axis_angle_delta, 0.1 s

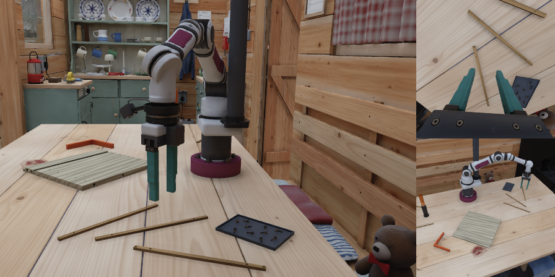R 182 504 882, 0 -1 -100, -62 -79 1, 44. Camera 188 1221 1149, -13 -97 -22, -99 12 2

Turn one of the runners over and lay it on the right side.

position: -1.5 2.7 -2.2; rotation: 0.06 0.01 1.00 11.5
